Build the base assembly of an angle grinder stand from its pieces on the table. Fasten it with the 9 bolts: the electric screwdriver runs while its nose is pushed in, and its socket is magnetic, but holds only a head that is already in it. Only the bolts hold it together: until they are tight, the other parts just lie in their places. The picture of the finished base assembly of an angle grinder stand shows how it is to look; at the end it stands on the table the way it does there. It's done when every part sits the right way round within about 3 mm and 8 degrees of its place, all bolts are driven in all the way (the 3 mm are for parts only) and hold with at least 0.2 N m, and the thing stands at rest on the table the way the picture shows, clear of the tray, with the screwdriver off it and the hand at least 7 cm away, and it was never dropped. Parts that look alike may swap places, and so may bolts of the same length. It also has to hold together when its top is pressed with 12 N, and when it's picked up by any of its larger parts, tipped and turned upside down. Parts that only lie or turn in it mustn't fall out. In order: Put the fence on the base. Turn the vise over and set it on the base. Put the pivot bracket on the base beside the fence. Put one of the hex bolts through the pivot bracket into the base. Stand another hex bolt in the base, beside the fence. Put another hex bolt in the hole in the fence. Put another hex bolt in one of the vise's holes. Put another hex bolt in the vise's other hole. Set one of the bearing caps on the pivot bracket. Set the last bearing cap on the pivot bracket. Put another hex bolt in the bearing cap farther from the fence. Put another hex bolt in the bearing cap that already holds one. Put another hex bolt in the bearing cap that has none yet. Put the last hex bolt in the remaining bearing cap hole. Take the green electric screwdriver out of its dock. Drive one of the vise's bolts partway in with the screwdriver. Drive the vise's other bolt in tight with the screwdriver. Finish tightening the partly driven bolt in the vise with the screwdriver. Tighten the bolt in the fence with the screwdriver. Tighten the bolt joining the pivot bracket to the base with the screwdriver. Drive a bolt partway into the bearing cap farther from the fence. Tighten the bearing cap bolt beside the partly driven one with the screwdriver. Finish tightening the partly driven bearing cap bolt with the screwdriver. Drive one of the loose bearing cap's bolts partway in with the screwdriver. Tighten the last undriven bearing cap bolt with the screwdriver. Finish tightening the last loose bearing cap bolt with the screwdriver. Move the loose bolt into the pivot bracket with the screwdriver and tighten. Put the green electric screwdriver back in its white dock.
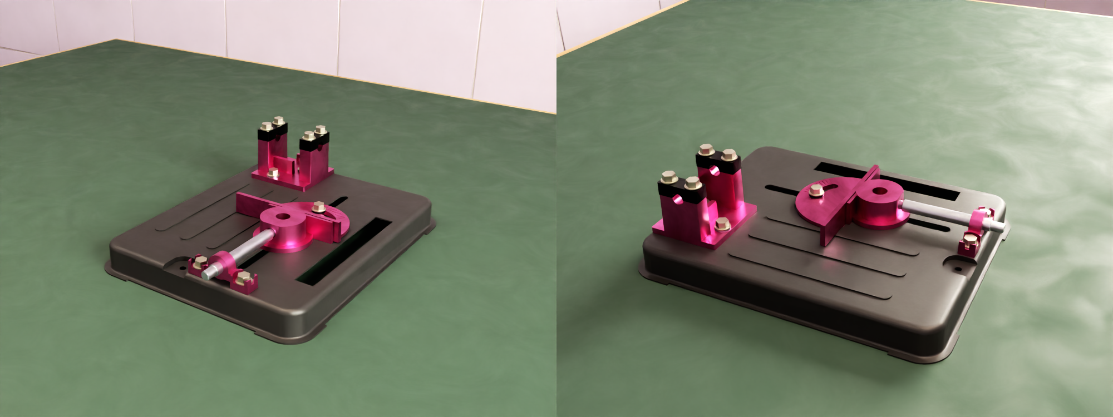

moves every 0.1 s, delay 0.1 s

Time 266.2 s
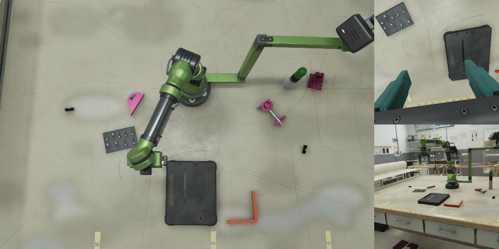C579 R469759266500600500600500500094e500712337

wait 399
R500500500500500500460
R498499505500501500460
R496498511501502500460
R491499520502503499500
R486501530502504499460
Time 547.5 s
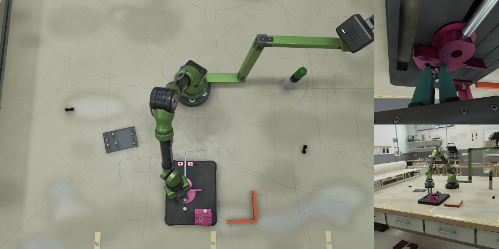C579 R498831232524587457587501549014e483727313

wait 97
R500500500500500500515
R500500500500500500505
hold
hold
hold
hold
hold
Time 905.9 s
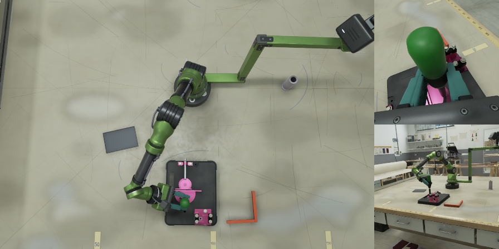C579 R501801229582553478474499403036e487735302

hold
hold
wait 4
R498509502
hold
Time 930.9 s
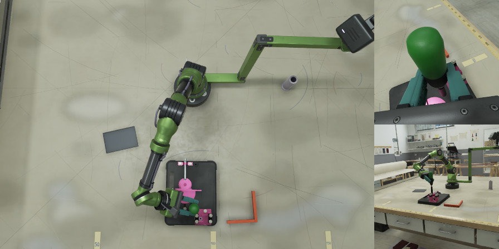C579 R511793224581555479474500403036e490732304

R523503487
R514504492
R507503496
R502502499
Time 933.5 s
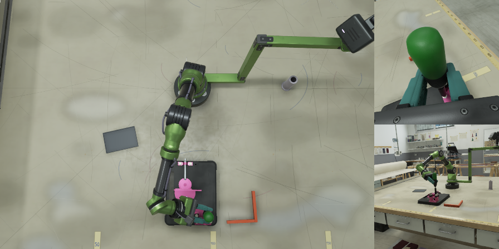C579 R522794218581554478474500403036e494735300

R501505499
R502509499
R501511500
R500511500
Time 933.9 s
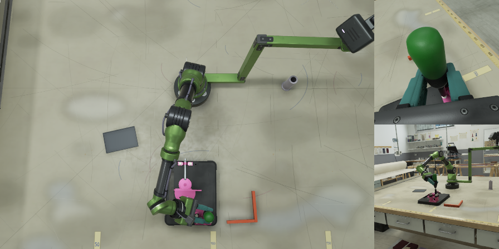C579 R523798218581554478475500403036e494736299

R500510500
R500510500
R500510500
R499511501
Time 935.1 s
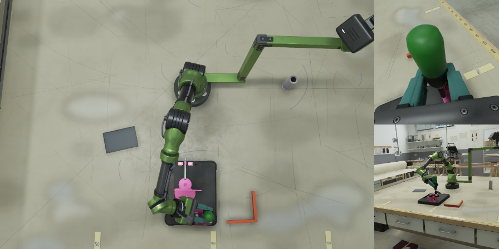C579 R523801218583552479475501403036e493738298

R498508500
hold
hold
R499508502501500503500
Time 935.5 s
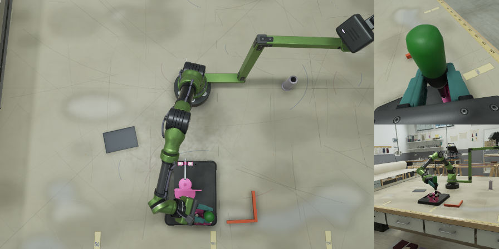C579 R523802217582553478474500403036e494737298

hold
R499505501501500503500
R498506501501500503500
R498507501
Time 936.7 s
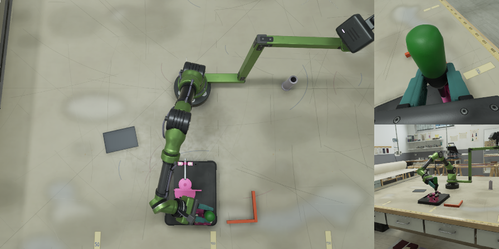C579 R523803218581554478474500403036e493738298

hold
hold
hold
R498507501
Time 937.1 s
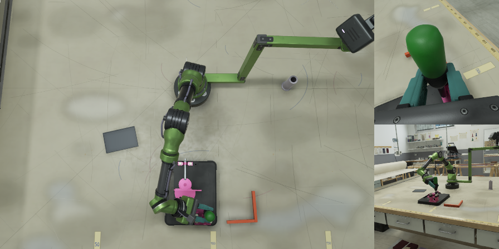C579 R523803218581554478474500403036e493738298

hold
hold
R498507501
hold
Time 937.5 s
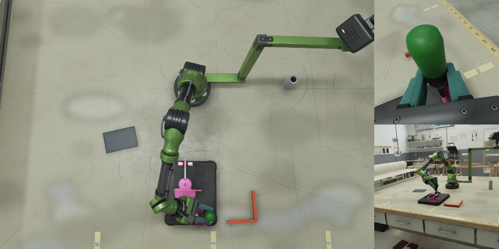C579 R523804218581554478474500403036e493738298

R498507502
hold
R498507501
hold
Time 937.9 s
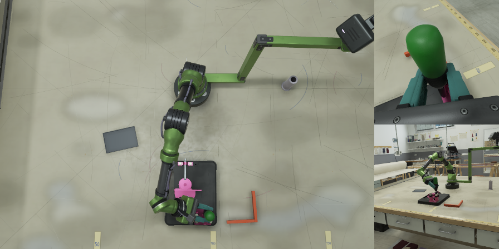C579 R523804218581554478474499403036e493738298

R498507501
hold
R498508501
hold
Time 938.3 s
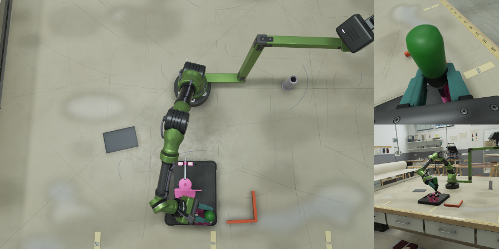C579 R523804218581554478474500403036e493738298

R498508501
hold
hold
hold
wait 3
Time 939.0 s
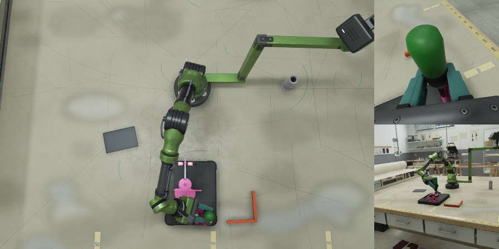C579 R523804218581554478474500403036e492738298

hold
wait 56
R498506501
R498504501
R499500502
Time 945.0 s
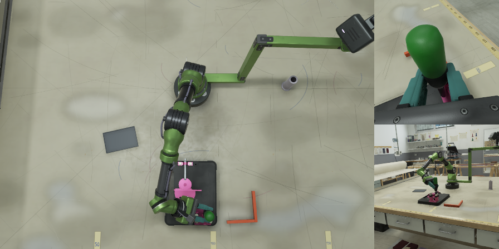C579 R523804218581554478474500403036e493738298

R499495502
R499490502
R499482501
R499475500
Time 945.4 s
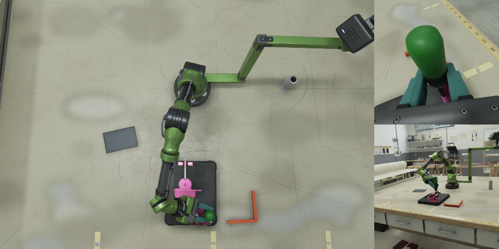C579 R523801218580555478474499403036e494736299

R500471499
R503467498500500499500
R506465496
R509469494499500498500
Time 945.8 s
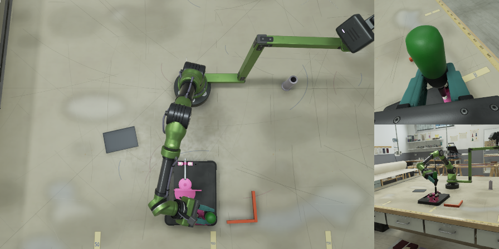C579 R524788217580556479474500403036e495733302

R511479494
R510492494
R507503495500500499500
R504508497
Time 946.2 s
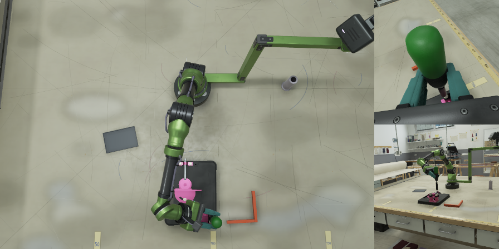C579 R528781215581555478474500403036e496733302

R502508499
R500505500
hold
hold
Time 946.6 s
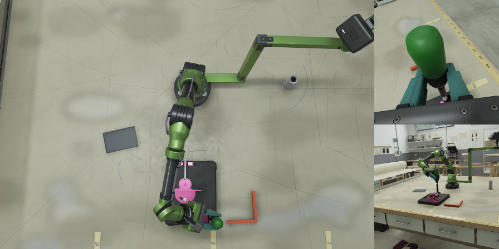C579 R529784214581554478474500403036e497734301

hold
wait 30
R499501500
R497505501
R496509501
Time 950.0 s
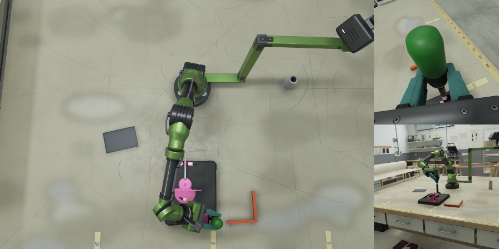C579 R529785214581554478474500403036e496734301

R498512500
R499513500
R500511500
R499512500500500500500
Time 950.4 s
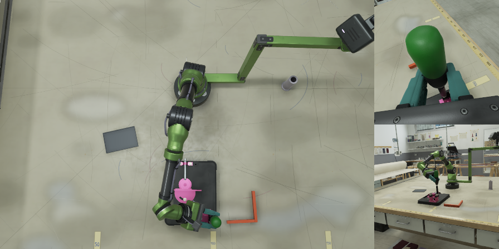C579 R528789214582553478474500403036e496735300

hold
hold
hold
R498507500
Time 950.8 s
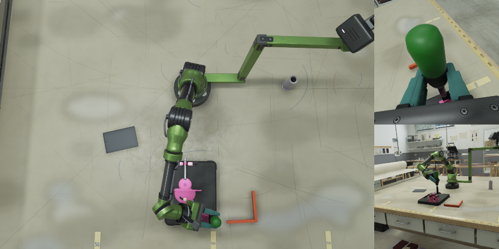C579 R528790214583551478474500403036e495736299

hold
R497508501
R497508501501500504500
hold
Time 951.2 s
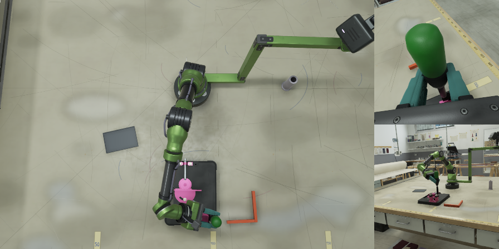C579 R529791214583552478475500403036e495736299

R496508500
hold
R496509501500500504500
R495509501500500505500
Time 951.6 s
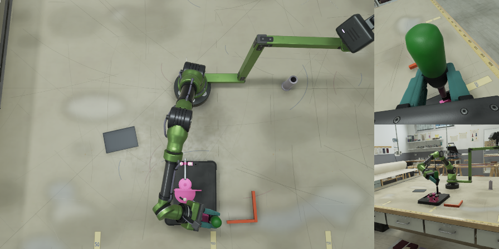C579 R529791214583552479475500403036e495736299

R495509501
R495509501501501505500
hold
hold
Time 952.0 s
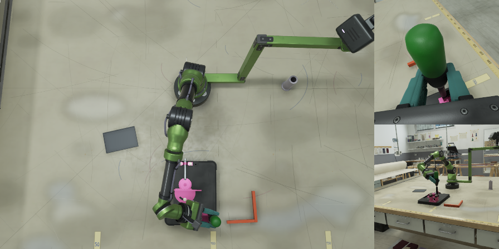C579 R528791214581554478474499403036e495735299

hold
hold
hold
hold
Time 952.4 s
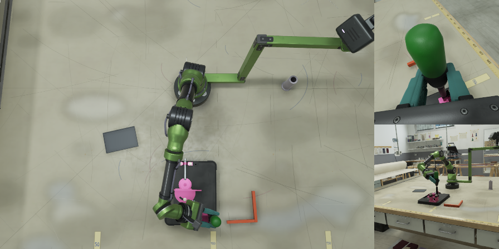C579 R528792215581554478474499403036e496735299

hold
hold
hold
hold
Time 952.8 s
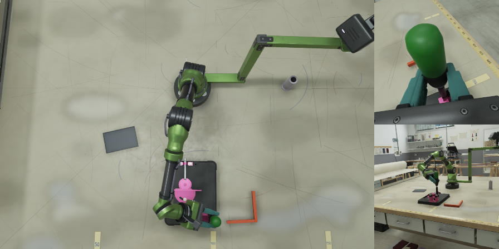C579 R528792215581554478474499403036e496735299

hold
hold
hold
hold
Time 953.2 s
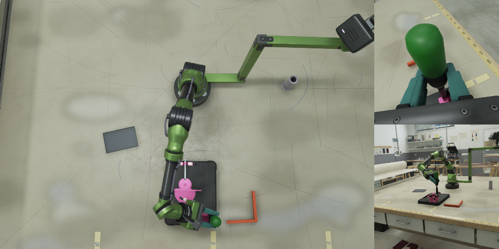C579 R528792215581554478474499403036e496735299

hold
hold
hold
hold
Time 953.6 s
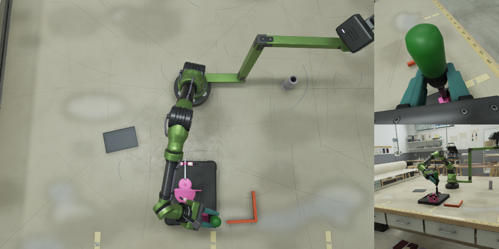C579 R528792215581554478474499403036e496735299

hold
hold
hold
hold
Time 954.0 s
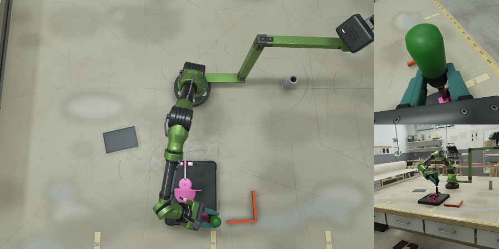C579 R528792215581554478474499403036e496735299

hold
hold
hold
hold
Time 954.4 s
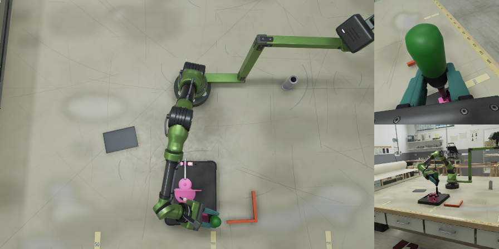C579 R528792215581554478474499403036e496735299

hold
hold
hold
hold
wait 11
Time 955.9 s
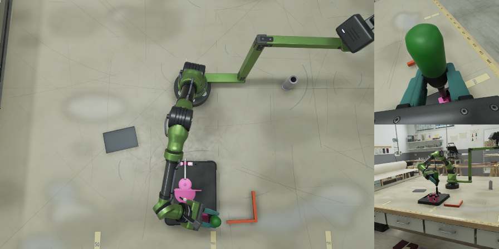C579 R528792215581554478474499403036e496735299

hold
hold
hold
hold
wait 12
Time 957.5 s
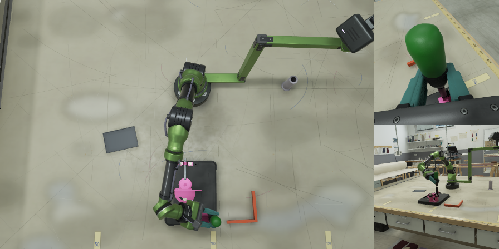C579 R528792215581554478474499403036e496735299

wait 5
R498503501
R498501500
R498497500
R498492500
R499486498501500501500
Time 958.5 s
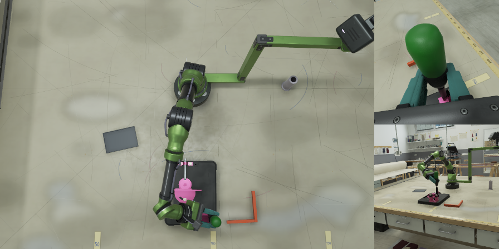C579 R528792214581555478474500403036e496735299

R500482494500500500500
R502487490
R502491489500500498500
R502495491
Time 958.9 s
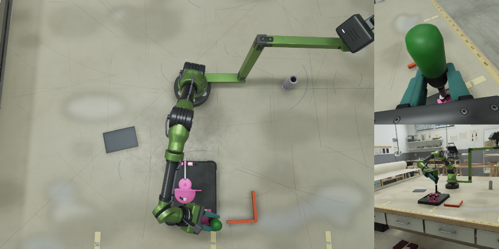C579 R528786211581555478474500403036e496737298

R502499493499500498500
R502500495
hold
hold
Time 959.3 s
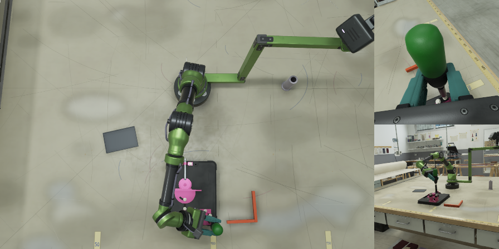C579 R529785208582553478474500403036e496739296

hold
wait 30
R499500500
R498504501500500499500
R497508501
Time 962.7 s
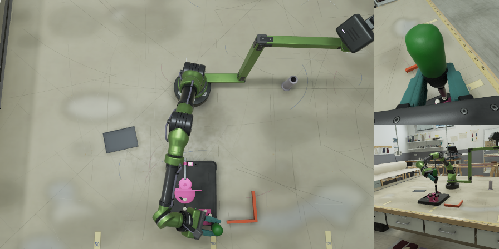C579 R528786209582553478474500403036e496739296

R498510500
R499511500
R500512500
R500512500
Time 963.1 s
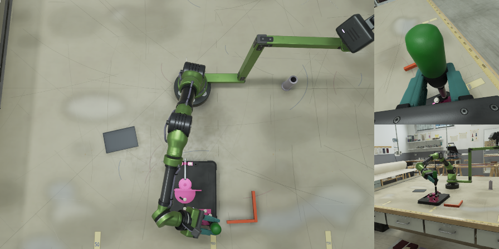C579 R528790209582552478474500403036e495740295

R500510501
hold
hold
hold
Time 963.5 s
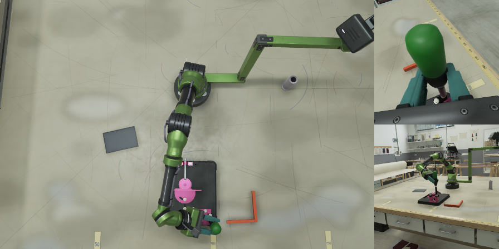C579 R528790209583551478474499403036e495740295

hold
hold
hold
R498510501502500502500
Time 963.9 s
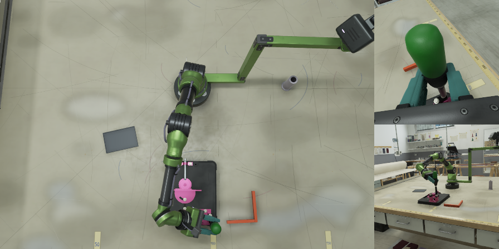C579 R528790209583551478474499403036e495740295

hold
R498510501502500503500
R497510501
R496510501502500503500
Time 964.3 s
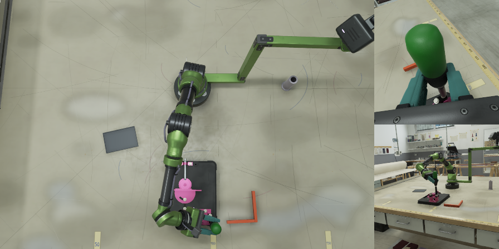C579 R528790209583552478475499403036e495740295

R495510501502500504500
hold
hold
R497509501
